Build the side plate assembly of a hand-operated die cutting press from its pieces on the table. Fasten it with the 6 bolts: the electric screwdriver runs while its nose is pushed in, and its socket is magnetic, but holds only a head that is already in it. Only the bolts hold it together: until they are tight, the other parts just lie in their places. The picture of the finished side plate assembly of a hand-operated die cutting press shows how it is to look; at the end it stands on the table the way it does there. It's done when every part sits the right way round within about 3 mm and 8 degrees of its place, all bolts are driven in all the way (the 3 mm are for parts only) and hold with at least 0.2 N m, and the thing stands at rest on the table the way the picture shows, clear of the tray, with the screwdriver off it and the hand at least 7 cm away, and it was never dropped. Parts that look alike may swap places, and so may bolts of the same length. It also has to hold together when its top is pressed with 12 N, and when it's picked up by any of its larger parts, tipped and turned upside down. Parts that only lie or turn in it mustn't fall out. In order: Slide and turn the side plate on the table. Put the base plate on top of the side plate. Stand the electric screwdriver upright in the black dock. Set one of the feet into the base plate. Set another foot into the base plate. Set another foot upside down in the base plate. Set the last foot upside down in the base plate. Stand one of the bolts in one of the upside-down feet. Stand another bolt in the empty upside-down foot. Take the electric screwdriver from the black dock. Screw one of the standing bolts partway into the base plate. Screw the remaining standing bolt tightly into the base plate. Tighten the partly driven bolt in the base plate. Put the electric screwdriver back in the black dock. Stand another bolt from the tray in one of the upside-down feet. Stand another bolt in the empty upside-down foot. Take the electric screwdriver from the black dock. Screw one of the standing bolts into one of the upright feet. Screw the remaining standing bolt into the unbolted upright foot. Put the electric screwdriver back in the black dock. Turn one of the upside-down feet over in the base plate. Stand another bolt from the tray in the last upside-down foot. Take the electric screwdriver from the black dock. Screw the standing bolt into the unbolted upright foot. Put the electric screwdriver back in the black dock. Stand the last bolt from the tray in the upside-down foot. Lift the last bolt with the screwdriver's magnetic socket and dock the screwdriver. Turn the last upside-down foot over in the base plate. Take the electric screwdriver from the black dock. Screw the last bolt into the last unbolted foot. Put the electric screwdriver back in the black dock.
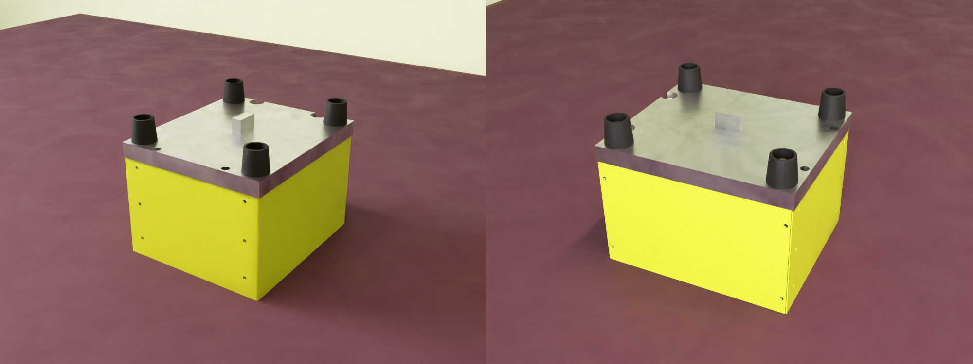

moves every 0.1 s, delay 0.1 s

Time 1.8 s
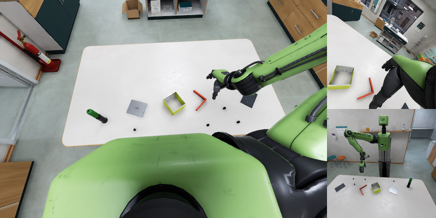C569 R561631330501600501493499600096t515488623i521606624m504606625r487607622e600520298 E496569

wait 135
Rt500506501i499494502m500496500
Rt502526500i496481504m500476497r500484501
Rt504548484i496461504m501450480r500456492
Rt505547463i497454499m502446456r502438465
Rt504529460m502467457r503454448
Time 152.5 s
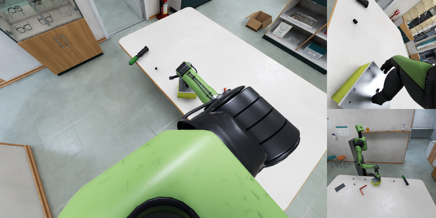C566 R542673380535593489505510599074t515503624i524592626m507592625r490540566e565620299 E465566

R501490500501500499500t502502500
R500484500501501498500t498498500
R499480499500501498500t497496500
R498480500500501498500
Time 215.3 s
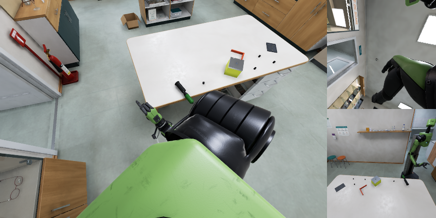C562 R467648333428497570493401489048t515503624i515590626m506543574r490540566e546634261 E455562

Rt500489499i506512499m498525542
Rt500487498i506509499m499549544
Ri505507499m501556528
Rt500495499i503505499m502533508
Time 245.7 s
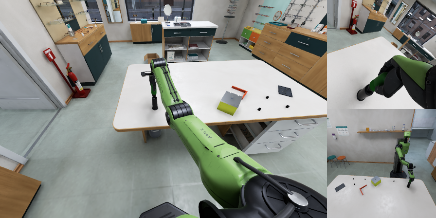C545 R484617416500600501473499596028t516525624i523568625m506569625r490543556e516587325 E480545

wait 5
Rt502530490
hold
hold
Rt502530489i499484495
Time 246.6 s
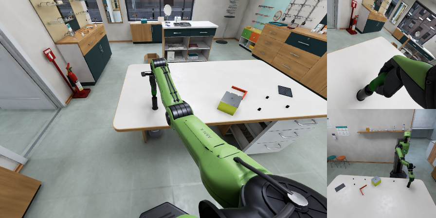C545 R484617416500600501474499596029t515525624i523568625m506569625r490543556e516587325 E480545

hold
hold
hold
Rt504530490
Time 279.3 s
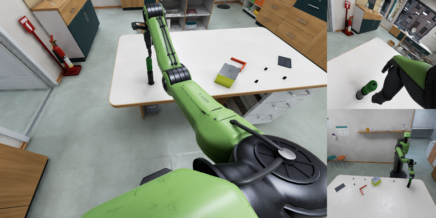C556 R480596415495600497479502598046t515505624i515588625m506544574r490541566e513578330 E478556

R513499495493515505500t500511500i500488500
R513499495494515505500t500509500i500495500
R514500495494515505500t500501500i500496500
R514501495494515505500t500502500i500497500
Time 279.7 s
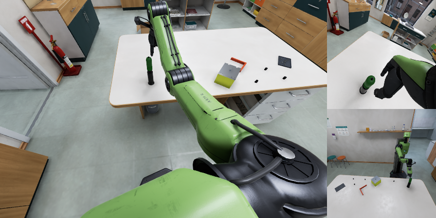C556 R485596412486598490500510599025t515519624i515574625m506544574r490541566e515578331 E478556

R515500495494515504500i500496500
R516500494494515504500t501511498i501489498m500500498r500500498
R515499495494516504500t501519495i502481495m500500497r500500497
R515499495494516504500t500499500i500502500m500500501r500499500
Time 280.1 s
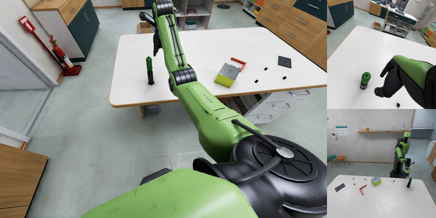C556 R491596410476596486521520596018t515523624i515569625m506544574r490541566e519580331 E478556

R514497495495515504500m500500502r500500502
R514498494495515503500r500500502
R513499494495514503500i499504501
R512499495496513503500
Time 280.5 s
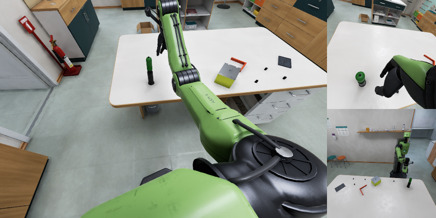C556 R497596408467593485541529586019t515523624i516570625m506544574r490540566e522580332 E478556

R509499496497510502500
R506500497498506501500
hold
hold
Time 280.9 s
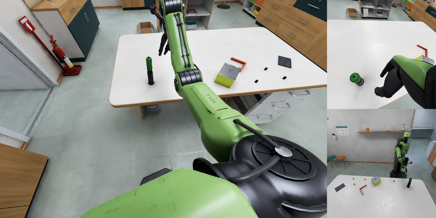C556 R500595406462591486553534578021t515522624i515571626m506544574r490540566e524581332 E478556

hold
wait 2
R500498500
R500494500
R500489500e500489500
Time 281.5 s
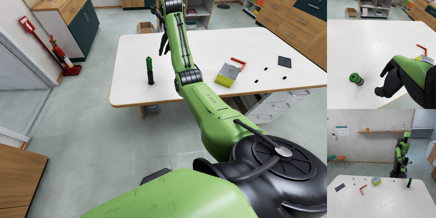C556 R501595406462591486553534578021t515522624i515571626m506544574r490540566e524581332 E478556

R500484500500501500500
R500480500e500479499
R500477499e500475499
R500472500e501469498
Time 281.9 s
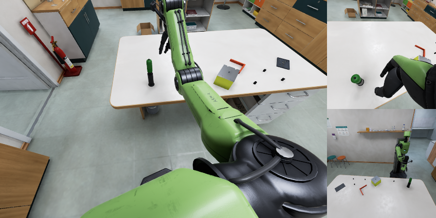C556 R501592406461591486554534577021t515522624i515571626m506544574r490540566e524581333 E478556

R500471499e501467497
R499468500e501463497
R499465500e501460496
R500463499e501457495
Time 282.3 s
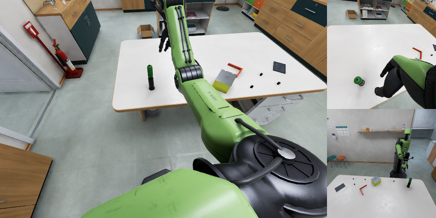C556 R501589406461591486553535577021t515522624i515571626m506544574r490540566e523579333 E478556

R500463499e502456494
R500462499e502453493
R499462499e503452492
R499464499e503452491
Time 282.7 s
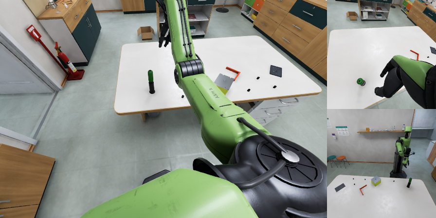C556 R501583406461591485553536577021t515522624i515571626m506544574r490540566e523574334 E478556

R500466499e503452489
R500468499e504453488
R500470500e504455488
R499474499e504458487
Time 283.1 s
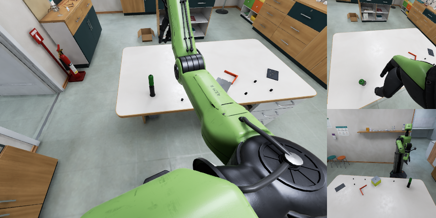C556 R501578406460590485552536577021t515522624i515571626m506544574r490540566e523570335 E478556

R499478499e504462487
R499481499e504465486
R499486499e504469487
R500491499e504475487
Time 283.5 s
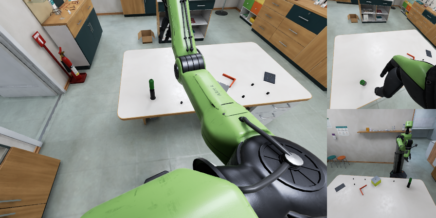C556 R501579406460590485552536577021t515522624i515571626m506544574r490540566e523569335 E478556

R500496499e504481487
Re504485489
Re503488490
Re502490492
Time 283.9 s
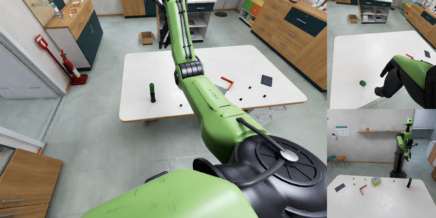C556 R501587406461591485553535577021t515522624i515571626m506544574r490540566e523575334 E478556

Re502493494
hold
B503500501
R498500500500499500500 B511500504
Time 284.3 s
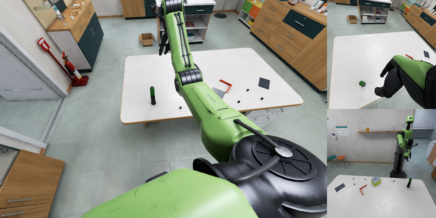C556 R501595406462591486554534577021t515522624i515571626m506544574r490540566e524581332 E478556

R494499501 B523500507
R490501503499499500500 B535500511
R488503505499498500500 B545501515
R487502504500498500500 B554501519
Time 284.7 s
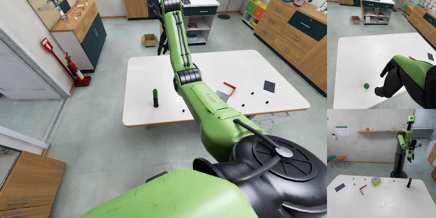C556 R498594406461591486552535578021t515522624i515571626m506544574r490540566e524580331 E478556

R489501501500498500500 B561501519
R494500500500499500500 B565501520
R496500501 B566501522
R496500501 B565501521
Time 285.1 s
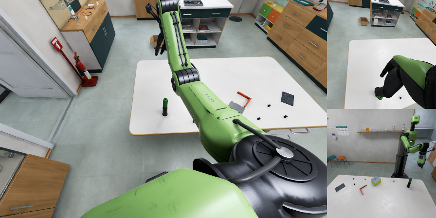C556 R495594406461591484550535579021t515522624i515571626m506544574r490540566e523580329 E478556

R498499500500500500500 B562501520
B557501519
R503498498 B550501516
R506499497500501500500 B540501513
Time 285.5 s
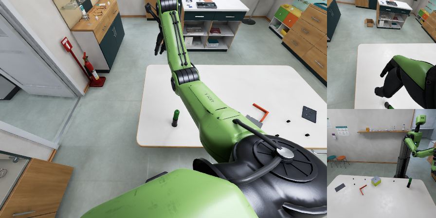C557 R495594405461591484550535579021t515522624i515571626m506544574r490540566e522579329 E478556

R509498497 B529501509
R511498497501502500500 B517500504
R513497497501502499500
R512497496500502499500
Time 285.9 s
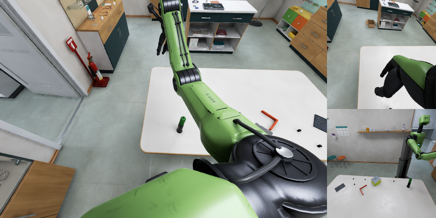C557 R499595405461591485552535578021t515522624i515571626m506544574r490540566e523580331 E478556

R507497497
R502499499
hold
hold
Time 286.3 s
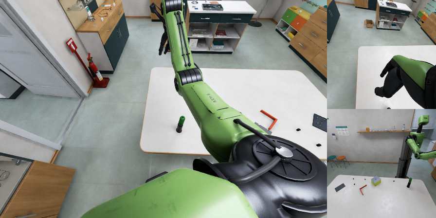C556 R501594406462591486553534577021t515522624i515571626m506544574r490540566e523580333 E478556

hold
hold
R501499499
hold
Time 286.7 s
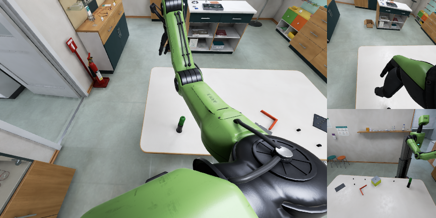C556 R501594406462591486553534577021t515522624i515571626m506544574r490540566e523580332 E478556

R499501500
R501505499499501500500
R504512498498503500500
R508524497497507500500
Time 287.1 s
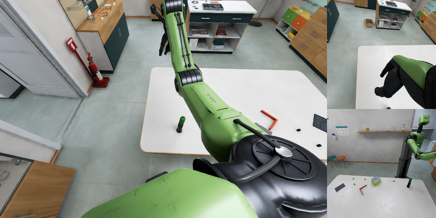C556 R501596405462591485554535576021t515522624i515571626m506544574r490540566e524581332 E478556

R511536496496510500500
R514544494495511499500
R516547491495512499500
R517548489495513499500
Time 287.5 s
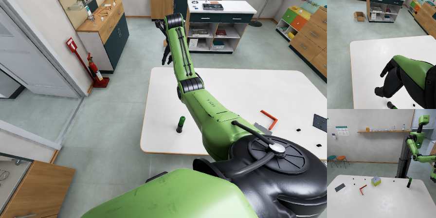C556 R506611403460590485565539566021t515522624i515571626m506544574r490540566e527588329 E478556

R518547488496513499500
R520545487496513498500
R523543485496513497500
R523542483496513497500
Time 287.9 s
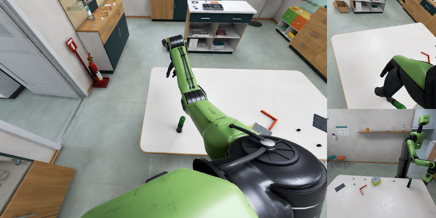C556 R514631398459591487577541549021t515522624i515571626m506544574r490540566e532600324 E478556

R522541482496512497500
R522540481496512497500
R522539480496512497500
R522539478497512496500
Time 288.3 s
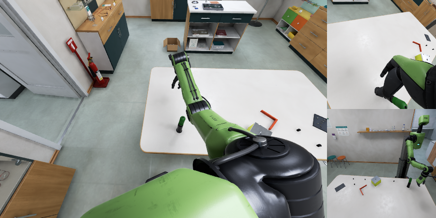C556 R524649390461592489586540532021t515522624i515571626m506544574r490540566e538609317 E478556

R524538477497512496500
R527537477497512495500
R528536477497512495500
R528535475498512495500
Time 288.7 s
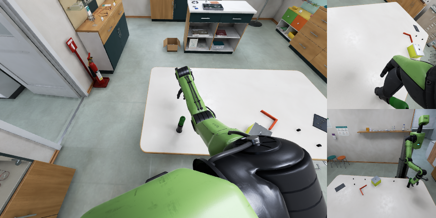C556 R534665381465593492592536514021t515522624i515571626m506544574r490540566e544616309 E478556

R527533473498511495500
R526532470498511495500
R526532468498511494500
R527531467498511494500
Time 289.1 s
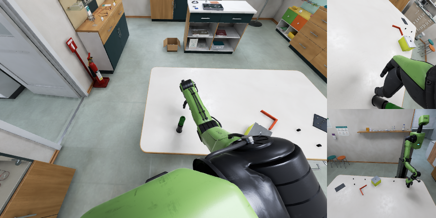C556 R546680369471596494596528497021t515522624i515571626m506544574r490540566e550622300 E478556

R527529468499511494500
R527525468499511494500
R528522468499510493500
R529521467499510493500
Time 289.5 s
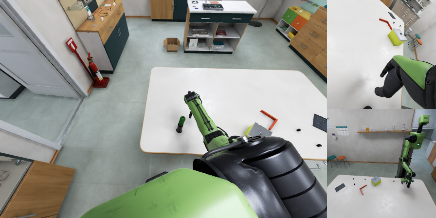C556 R558692355480598497596519481021t515522624i515571626m506544574r490540566e557627290 E478556

R529521466499510493500
R529520464499509493500
R530519463500509492500
R531516462500509492500
